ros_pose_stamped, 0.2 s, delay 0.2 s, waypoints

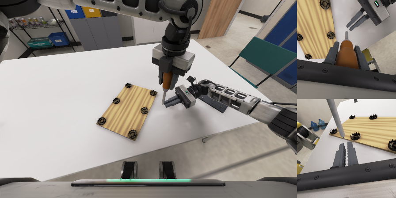R 398 -93 61, -33 92 -22, 94 33 -3, 7. L 386 -68 210, 0 1 -100, -62 -78 0, 37. Base. Head 0 52. Camera 115 0 463, 62 0 -79, 0 -100 0
right_pose: {position: {x: 0.3979, y: -0.0928, z: 0.0615}, orientation: {x: -0.460, y: -0.633, z: -0.350, w: 0.515}}
right_gripper: {position: 0.0072}
left_pose: {position: {x: 0.3860, y: -0.0684, z: 0.2098}, orientation: {x: -0.945, y: 0.328, z: 0.003, w: 0.003}}
left_gripper: {position: 0.0366}
base: {forward: 0.0000, left: 0.0000, turn_left: 0.000}
head: {pan: -0.002, tilt: 0.908}

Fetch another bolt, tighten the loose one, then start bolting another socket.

right_pose: {position: {x: 0.4075, y: -0.1301, z: 0.0725}, orientation: {x: -0.633, y: -0.535, z: -0.197, w: 0.523}}
right_gripper: {position: 0.0086}
left_pose: {position: {x: 0.3378, y: -0.0171, z: 0.2190}, orientation: {x: -0.959, y: 0.284, z: 0.004, w: 0.001}}
left_gripper: {position: 0.0268}
base: {forward: -0.0004, left: 0.0000, turn_left: 0.000}
head: {pan: 0.000, tilt: 0.906}
